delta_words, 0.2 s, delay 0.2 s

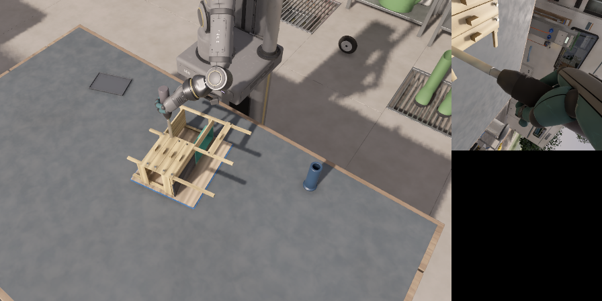R -191 876 822, -65 51 56, -61 9 -79, 0, tips 13 40 103, 18 46 103, 4 31 100. Base. Camera 1138, 1 81 59, 100 -1 0

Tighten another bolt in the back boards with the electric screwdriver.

R down 4 tipaway 0 open 1t503514494i499489495m500497498 B500500500
